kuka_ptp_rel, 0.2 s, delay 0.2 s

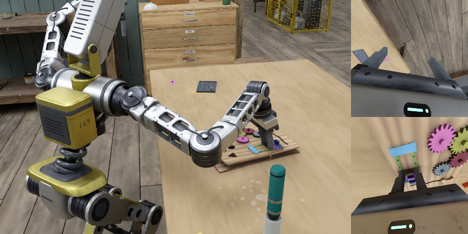R joints 126 109 -109 106 -105 95 32, 309 -570 48, 21 -14 -97, 58 81 1, 26. L joints 132 33 -107 56 -64 115 -157, 492 282 312, 1 0 -100, -1 100 0, 110. Torso joints 226. Base. Camera -767 -951 691, 73 52 -43, 56 -82 -4

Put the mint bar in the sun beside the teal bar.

R: PTP_REL {A1 0.02, A2 -0.11, A3 0.32, A4 -0.03, A5 0.12, A6 0.32, A7 -0.01}
